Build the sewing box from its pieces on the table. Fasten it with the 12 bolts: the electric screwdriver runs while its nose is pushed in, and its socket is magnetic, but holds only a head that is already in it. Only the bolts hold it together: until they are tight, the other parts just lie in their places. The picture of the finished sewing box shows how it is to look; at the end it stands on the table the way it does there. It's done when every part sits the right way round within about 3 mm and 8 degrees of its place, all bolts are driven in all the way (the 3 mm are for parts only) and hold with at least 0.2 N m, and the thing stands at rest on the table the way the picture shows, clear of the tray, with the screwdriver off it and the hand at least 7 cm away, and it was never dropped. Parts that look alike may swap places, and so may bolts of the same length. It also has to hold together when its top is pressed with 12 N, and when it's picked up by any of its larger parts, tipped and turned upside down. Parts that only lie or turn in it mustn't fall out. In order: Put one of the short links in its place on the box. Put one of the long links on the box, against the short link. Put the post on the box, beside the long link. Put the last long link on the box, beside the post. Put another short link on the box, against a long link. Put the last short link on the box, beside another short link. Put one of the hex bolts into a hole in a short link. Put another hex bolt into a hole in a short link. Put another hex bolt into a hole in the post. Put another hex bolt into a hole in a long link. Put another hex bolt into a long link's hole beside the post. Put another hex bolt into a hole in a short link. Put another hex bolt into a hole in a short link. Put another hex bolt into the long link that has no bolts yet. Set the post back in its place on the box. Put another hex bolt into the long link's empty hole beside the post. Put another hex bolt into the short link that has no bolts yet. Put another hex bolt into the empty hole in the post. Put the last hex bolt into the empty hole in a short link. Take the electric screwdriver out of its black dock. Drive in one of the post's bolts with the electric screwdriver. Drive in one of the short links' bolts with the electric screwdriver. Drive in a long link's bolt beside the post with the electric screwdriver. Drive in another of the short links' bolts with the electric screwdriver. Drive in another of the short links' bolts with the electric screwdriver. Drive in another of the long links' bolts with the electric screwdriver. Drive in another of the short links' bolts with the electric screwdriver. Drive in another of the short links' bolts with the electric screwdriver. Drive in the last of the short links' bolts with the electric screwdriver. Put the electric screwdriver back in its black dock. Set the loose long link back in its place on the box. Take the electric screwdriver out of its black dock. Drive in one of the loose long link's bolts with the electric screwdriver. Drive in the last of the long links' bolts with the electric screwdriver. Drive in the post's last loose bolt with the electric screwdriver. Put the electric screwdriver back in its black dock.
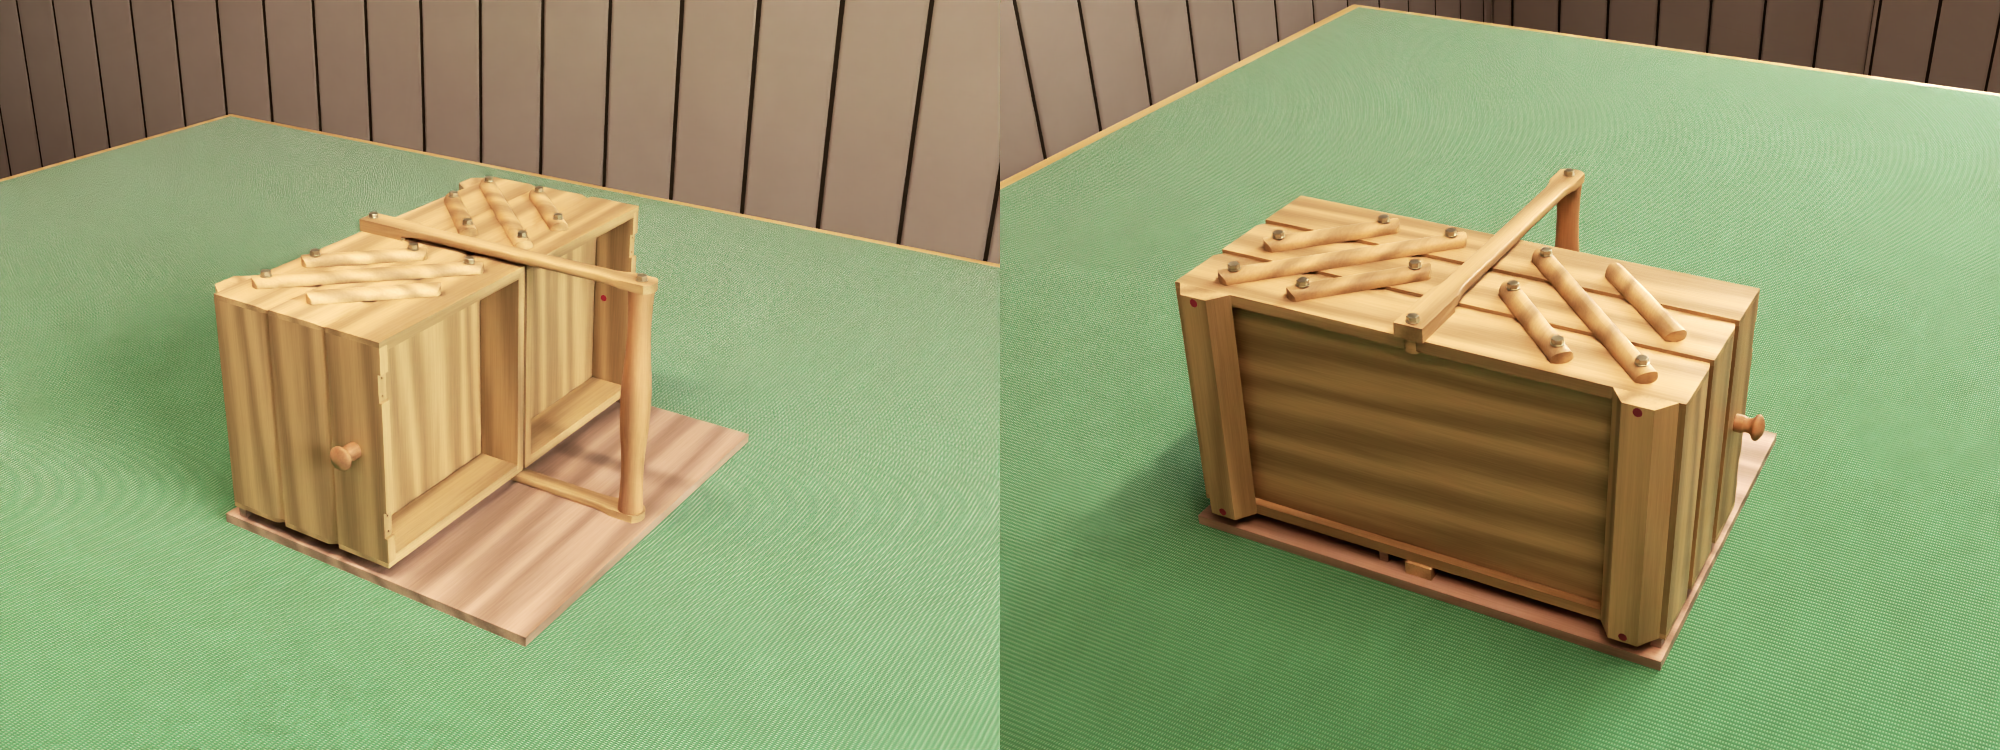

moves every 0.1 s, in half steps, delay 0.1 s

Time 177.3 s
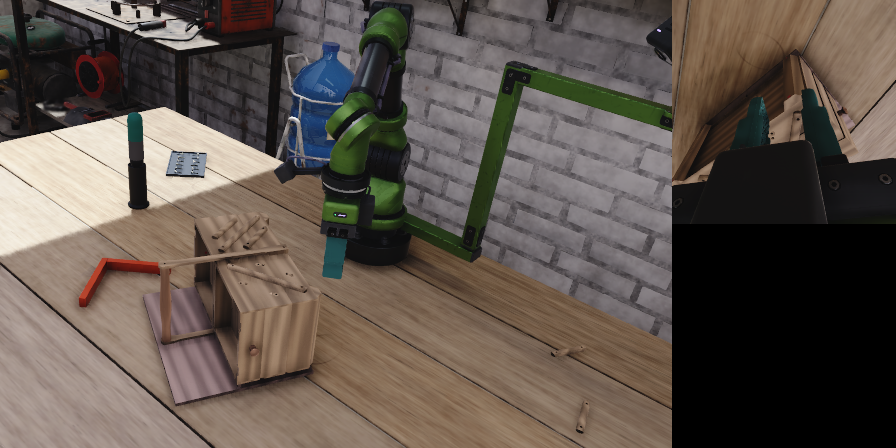C529 R517627444500600501494500400032e530550518

R603518481499470498500
R601524481500470500500
R600530484500470500500
R598532484500470500500
R596536485499470498500
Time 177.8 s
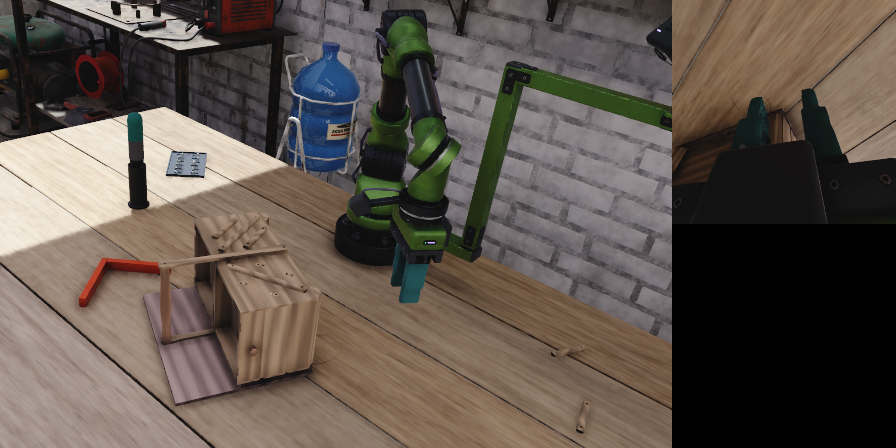C529 R544632439500600501523501403032e535552513

R596542485499470498500
R593544484500470500500
R591544484500470500500
R591544484500470500500
R596544485499470498500
